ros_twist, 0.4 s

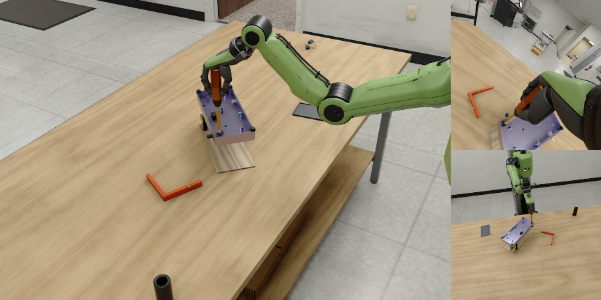R 714 -249 298, 7 0 -100, 97 -24 7, 20, tips 14 30 124, 24 63 125, 6 66 125, -10 43 56. Base. Camera 384 894 937, 21 -79 -58, -97 -24 -4

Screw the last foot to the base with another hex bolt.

twist: {linear: {x: 0.000, y: 0.001, z: -0.002}, angular: {x: 0.00, y: 0.00, z: 0.00}}
gripper: {position: 0.006}
thumb: {thumb_x: 0.000, thumb_y: 0.000, thumb_z: 0.000}
index: {index_x: 0.000, index_y: 0.000, index_z: 0.000}
middle: {middle_x: 0.000, middle_y: 0.000, middle_z: 0.000}
ring: {ring_x: 0.000, ring_y: 0.000, ring_z: 0.000}
cmd_vel: {linear: {x: 0.000, y: 0.000}, angular: {z: 0.000}}
